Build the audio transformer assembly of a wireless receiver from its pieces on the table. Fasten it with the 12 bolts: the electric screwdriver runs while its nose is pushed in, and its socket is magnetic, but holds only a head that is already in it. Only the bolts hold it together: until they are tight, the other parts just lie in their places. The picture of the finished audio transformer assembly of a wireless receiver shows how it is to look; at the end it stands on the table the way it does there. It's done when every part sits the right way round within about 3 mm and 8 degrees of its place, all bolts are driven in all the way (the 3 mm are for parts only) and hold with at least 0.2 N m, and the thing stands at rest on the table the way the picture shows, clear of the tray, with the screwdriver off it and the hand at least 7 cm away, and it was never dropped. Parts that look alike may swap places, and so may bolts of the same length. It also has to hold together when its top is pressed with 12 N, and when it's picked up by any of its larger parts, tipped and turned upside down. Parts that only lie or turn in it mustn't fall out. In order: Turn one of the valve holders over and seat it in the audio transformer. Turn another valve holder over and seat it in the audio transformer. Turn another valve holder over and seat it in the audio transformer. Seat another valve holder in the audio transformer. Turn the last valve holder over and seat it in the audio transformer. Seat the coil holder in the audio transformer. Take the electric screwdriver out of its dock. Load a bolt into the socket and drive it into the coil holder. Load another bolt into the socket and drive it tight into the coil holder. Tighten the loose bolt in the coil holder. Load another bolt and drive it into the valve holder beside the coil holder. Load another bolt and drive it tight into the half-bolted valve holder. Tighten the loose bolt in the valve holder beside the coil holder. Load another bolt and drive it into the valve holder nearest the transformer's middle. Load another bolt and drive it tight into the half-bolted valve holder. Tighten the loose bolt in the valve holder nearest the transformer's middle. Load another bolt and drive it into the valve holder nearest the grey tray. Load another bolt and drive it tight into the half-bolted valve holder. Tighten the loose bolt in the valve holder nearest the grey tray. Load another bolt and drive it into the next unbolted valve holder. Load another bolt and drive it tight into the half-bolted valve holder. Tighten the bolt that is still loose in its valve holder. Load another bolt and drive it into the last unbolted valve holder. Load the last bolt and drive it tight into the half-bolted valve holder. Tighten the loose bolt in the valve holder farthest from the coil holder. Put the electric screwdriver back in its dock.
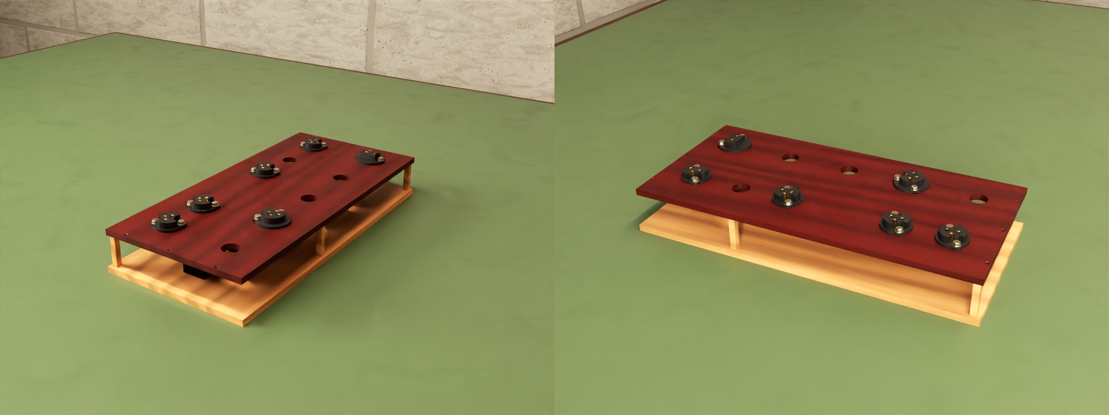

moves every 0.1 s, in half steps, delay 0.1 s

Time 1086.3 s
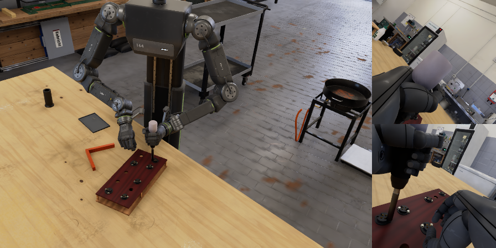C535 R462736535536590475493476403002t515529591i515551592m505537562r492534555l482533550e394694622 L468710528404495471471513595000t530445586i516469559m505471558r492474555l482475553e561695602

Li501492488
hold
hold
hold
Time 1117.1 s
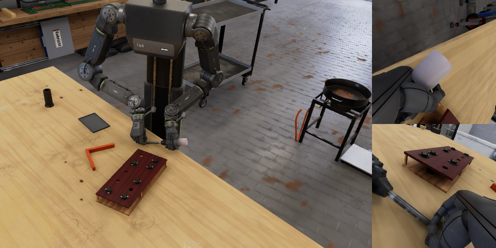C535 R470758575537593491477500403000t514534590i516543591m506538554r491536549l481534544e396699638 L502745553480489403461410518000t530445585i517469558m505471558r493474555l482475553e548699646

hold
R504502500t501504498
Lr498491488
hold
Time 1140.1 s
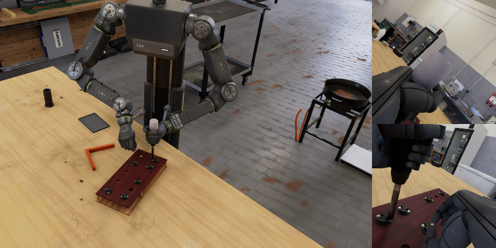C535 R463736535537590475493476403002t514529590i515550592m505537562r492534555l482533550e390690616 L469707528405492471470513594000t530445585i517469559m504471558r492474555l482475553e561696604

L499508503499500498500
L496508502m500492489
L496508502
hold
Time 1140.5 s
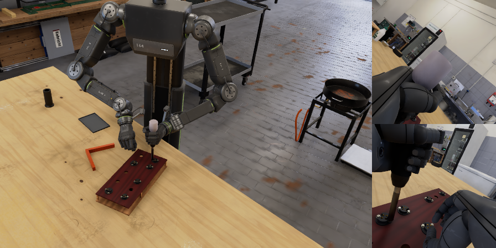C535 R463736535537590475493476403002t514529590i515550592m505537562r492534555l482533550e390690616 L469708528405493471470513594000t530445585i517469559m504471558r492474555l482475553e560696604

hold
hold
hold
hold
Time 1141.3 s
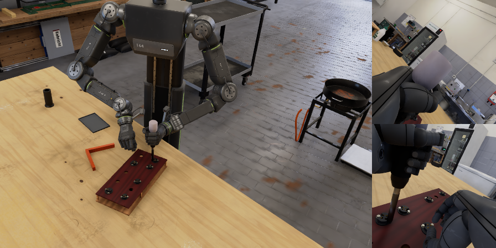C535 R463736535537590475493476403002t514529590i515550592m505537562r492534555l482533550e390690616 L469709528405494471470513594000t530445586i517469559m505471558r492474555l482475553e560696604

Lr499491488
hold
L499502503
hold
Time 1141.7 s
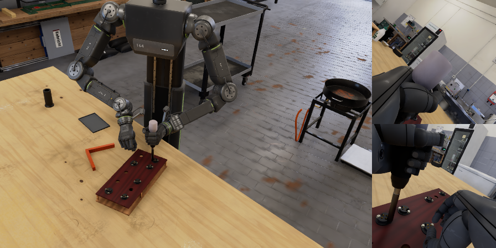C535 R463736535536590475493476403002t514529590i515550592m505537562r492534555l482533550e390690616 L469709528405494471470514594000t530445586i517469559m505471558r492474555l482475553e560696604

Lt499496498
Ll500491487
hold
hold
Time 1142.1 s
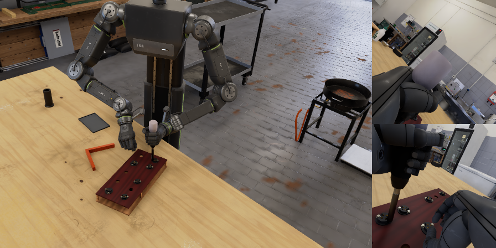C535 R463736535537590475493476403002t514529590i515550592m505537562r492534555l482533550e390690616 L469709528405494471470514594000t530445586i517469559m505471558r492474555l482475553e560696604

hold
hold
hold
hold
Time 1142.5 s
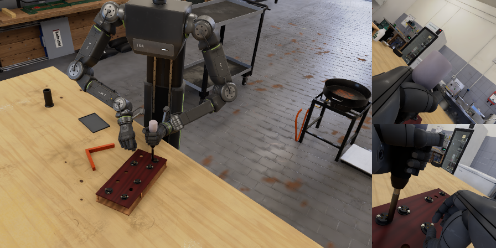C535 R463736535537590475493476403002t514529590i515550592m505537562r492534555l482533550e390690616 L469709528405494471470514594000t530445586i517469559m505471558r492474555l482475553e560696604

hold
hold
hold
hold
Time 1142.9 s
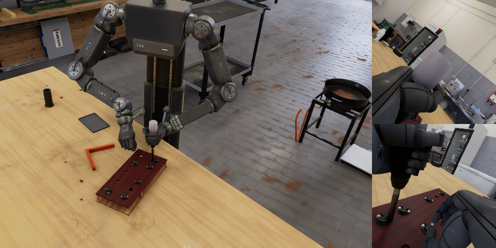C535 R463736535537590475493476403002t514529590i515550592m505537562r492534555l482533550e390690616 L469709528405494471470514594000t530445586i517469559m505471558r492474555l482475553e560696604

hold
Lm501492489
L498502501
L498504501
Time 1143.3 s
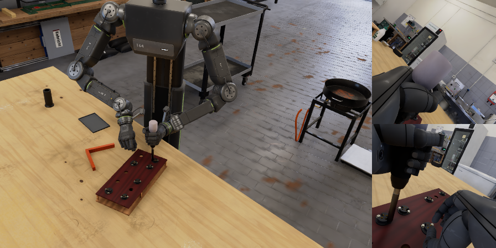C535 R463736535537590475493476403002t514529590i515550592m505537562r492534555l482533550e390690616 L469709528405494471470514594000t530445586i517469559m505471558r492474555l482475553e560696604

L499506503
L500506504m500492489
L500506504
L499508503
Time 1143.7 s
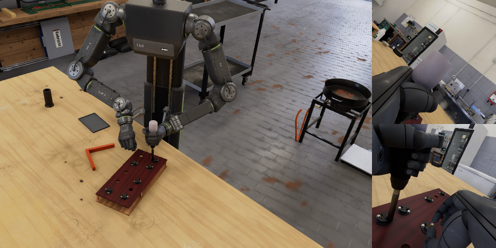C535 R463736535537590475493476403002t514529590i515550592m505537562r492534555l482533550e390690616 L469710528405494471470514594000t530445586i517469559m505471558r493474555l482475553e560696604

Lm499492490
Ll499492486
hold
L499504503
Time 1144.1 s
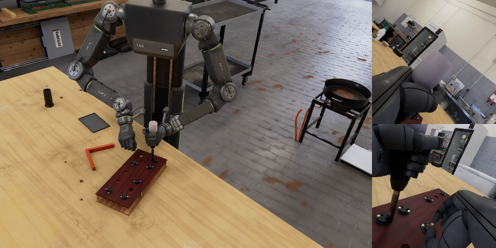C535 R463736535537590475493476403002t514529590i515550592m505537562r492534555l482533550e390690616 L469710528405494471470514594000t530445586i517469559m505470559r493474556l482475553e560696604

hold
hold
hold
Lm500493489
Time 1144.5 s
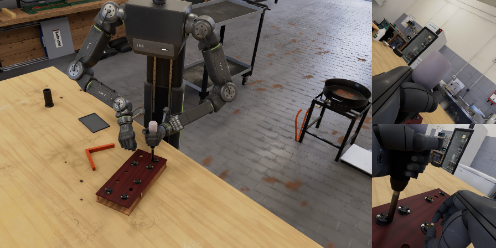C535 R463736535537590475493476403002t514529590i515550592m505537562r492534555l482533550e390690616 L468710528405494471470514594000t530445586i517469559m505470559r493474556l482475553e560696604

Lr499491487
Ll500492486
hold
hold
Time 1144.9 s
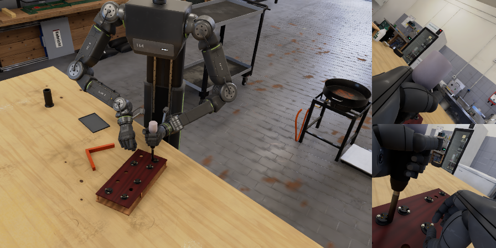C535 R463736535537590475493476403002t514529590i515550592m505537562r492534555l482533550e390690616 L469710528405494470470514594000t530445586i517469559m505471559r493474556l482475553e560696604

hold
hold
hold
Lt499496497
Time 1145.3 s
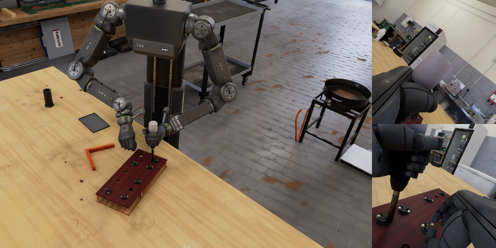C535 R463736535537590475493476403002t514529590i515550592m505537562r492534555l482533550e390690616 L469710528405494471470514594000t530445586i517469559m505471559r493474556l482475553e560696604

hold
hold
hold
hold
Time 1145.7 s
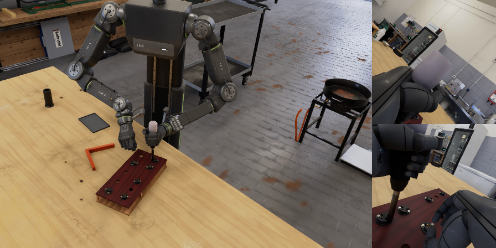C535 R463736535537590475493476403002t514529590i515550592m505537562r492534555l482533550e390690616 L469710528405494471470514594000t530445585i517469559m505471559r493474556l482475553e560696604

L499500503t498497498
L501498502
L503494501
L503492501
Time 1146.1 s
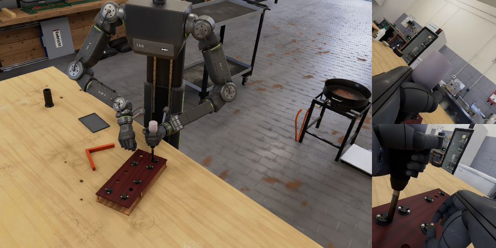C535 R463736535537590475493476403002t514529590i515550592m505537562r492534555l482533550e390690616 L469710528405494471470514594000t530445585i517469559m505471559r493474556l482475553e560696604

L503492501499494503500l500491485
L502494499499492503500
L502492499500492500500
L502490499500494500500
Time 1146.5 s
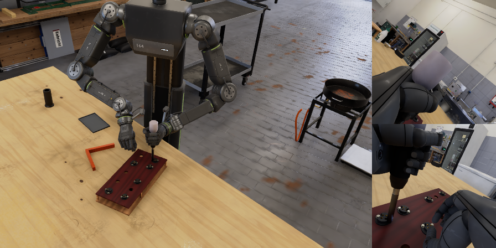C535 R463736535537590475493476403002t514529590i515550592m505537562r492534555l482533550e390690616 L469709527406493468467513594000t530445585i517469559m505471559r493474556l482475553e560697605

L501488502
hold
hold
L501498502
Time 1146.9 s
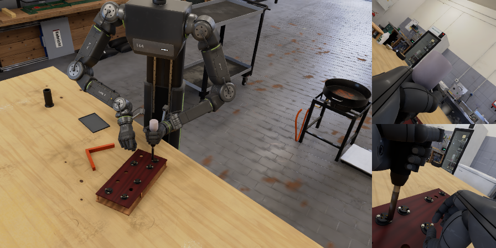C535 R463736535537590475493476403002t514529590i515550592m505537562r492534555l482533550e390690616 L469708527406493466465513593000t530445585i517469559m505471559r493474556l482475553e559698606

hold
hold
hold
hold
L499498503
Lt499498499
hold
hold
hold
hold
hold
hold
Ll500491486
hold
hold
Lt499497499
hold
Lm499493489
hold
hold
hold
Lt499496497
hold
hold
Lm500493489
hold
hold
Ll499492486
hold
hold
Lr498491486
Lm500493489
hold
Ll500491486
hold
Lr499491487
hold
hold
hold
Ll500491486
Lt498496498
Lm501492489r500491487
hold
hold
hold
Lr499491487
Lm500493489
hold
Lm499493489
Lt499497498
hold
hold
hold
hold
hold
hold
hold
Lr498491487
hold
hold
hold
hold
hold
hold
Lr499491487
Lm500492489
hold
hold
hold
Lr500491488
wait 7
Lr499491487
hold
hold
hold
hold
Lr498491488
Ll500491487
hold
hold
hold
Lr499491487
Lt498497498
hold
hold
hold
hold
hold
hold
Lr500491487
Ll499492486
hold
hold
Lr499491487
hold
hold
Lt499497498
Lm500492490l500492486
R497498504
R486496507501500502500 L499496503
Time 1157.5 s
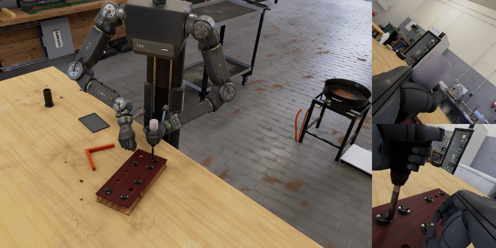C535 R463736535537590475493476403002t514529590i515550592m505537562r492534555l482533550e390690616 L469708527406493466465513593000t530445585i517469559m505471558r493474556l482475553e559698607

R471494513502498504500e472484503 L499494503i502492487
R445490524505498509500 L498490501
R420486537506498512500 L498488501
R399482545510498515500e418448529 L498484501t499496498
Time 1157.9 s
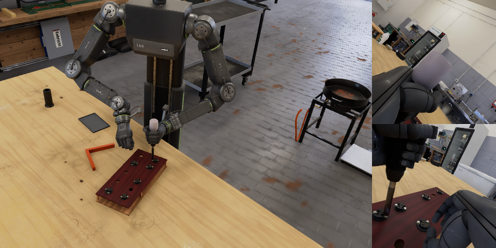C535 R458735537535591476494477403002t514529590i515550592m505537562r492534555l482533550e386688617 L469707527406493466465513593000t530445585i517469559m505470559r493474556l482475553e559698607

R387478551510498515500 L501482502
R382476554511498517500 L501482502i501492487
R382474559512498519500 L501482502m500493489l501491485
R382474559512498519500e422418549 L501482502r498491487
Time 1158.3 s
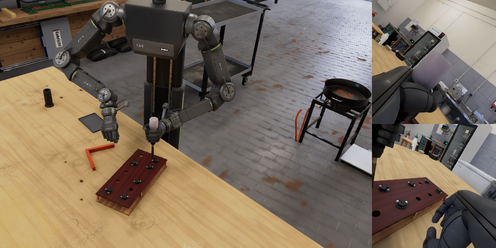C535 R443733543528594481496481402002t514529590i515550592m505537562r492534555l482533550e372679623 L469705527406493466465513593000t530445585i517469559m505470559r493474556l482475553e559698607

R380476559512498519500 L501480502
R380476559513498516500 L501478502
R381476557513498516500 L502472504
R383474558514498518500 L499464503r499491487
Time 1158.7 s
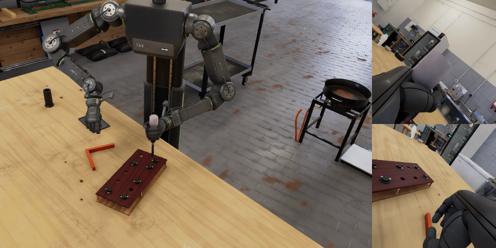C535 R419728554517598488499488401002t514529590i515550592m505537562r492534555l482533550e360665633 L469702527406493466465513593000t530445585i517469559m505471559r492474556l483475553e559698608

R386476558512498519500 L499458503l500492486
R391478556512498519500 L498454501
R397482553511498517500 L499456503
R416484543509498513500 L501462502e511494486
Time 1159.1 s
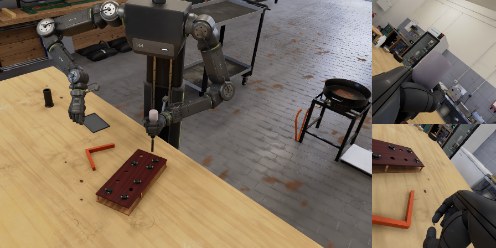C535 R400724564507600495501495400002t514529590i515550592m505537562r492534555l482533550e352651643 L469696527406493466465513593000t530445585i517469559m505471559r492474556l482475553e558698611

R439488534507498510500 L503472501l500492486e526484467
R465492520 L504484500e526482464
L504492500500500500500
hold
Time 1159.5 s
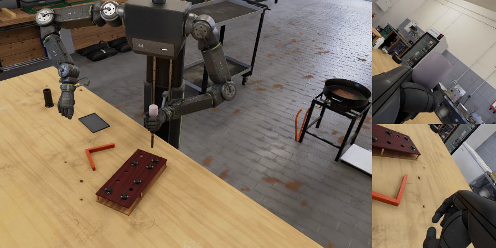C535 R387723570501600500502500400002t514529590i515550592m505537562r492534555l482533550e350643650 L469691527406493466465513593000t530445585i517469559m505471559r492474555l482475553e561697608

Lt498497498
hold
hold
hold
Ll499492486
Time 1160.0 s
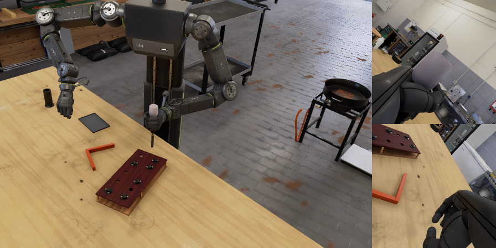C535 R387722571500600500502500400002t514529590i515550592m505537562r492534555l482533550e350643650 L469690527406493466465513593000t530445585i517469559m505471559r492474556l482475553e561696607

Lr500491487l500492486
Li501492487
hold
hold
hold
hold
Lr499491487
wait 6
B500500497
Lr498491487 B500499490
B500498480
B500497471
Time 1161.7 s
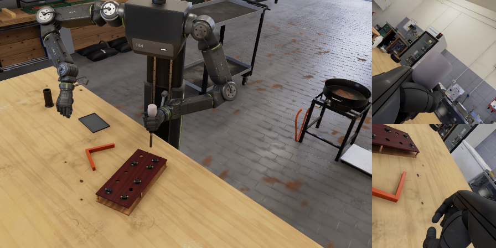C535 R385722573500600500500500400002t514529590i515550592m505537562r492534555l482533550e350643652 L466690527406493468467513594000t530445585i517469559m505471559r492474555l482475553e561696606

Lt499496498 B500496462
B500495454
B499494446
B499494439
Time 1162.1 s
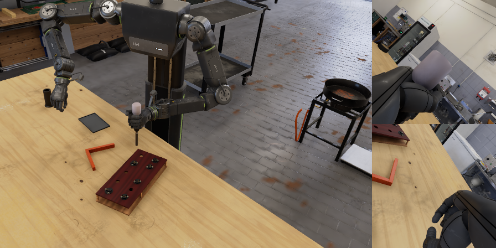C535 R374722586500600500488500401002t514529590i515550592m505537562r492534555l482533550e349643667 L449690531402493480479513597000t530445586i517469559m505471559r492474555l482475553e554696597

Lm499493489r499491486 B499493433
B500493429
L503500501 B500492425
B499492422
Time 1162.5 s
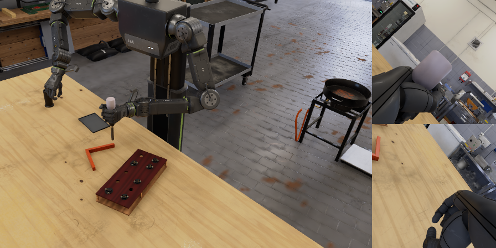C535 R362722607500600500471500404002t514529590i515550592m505537562r492534555l482533550e352643694 L426690539400493497497513599000t530445586i517469559m504471558r492474555l482475553e539696585

Lr500491487 B499492420
B499492419
B499492420
B499492422
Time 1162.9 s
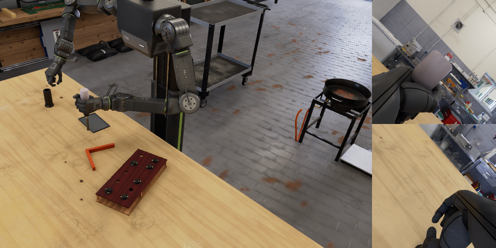C535 R351722638500600500448500414002t514529590i515550592m505537562r492534555l482533550e363643725 L397690557403493522521513597000t530445586i517469559m504471558r493474555l482475553e518696575

Lt499497498m500492489 B499492424
Lr499491487 B499492428
B500493434
B500494440
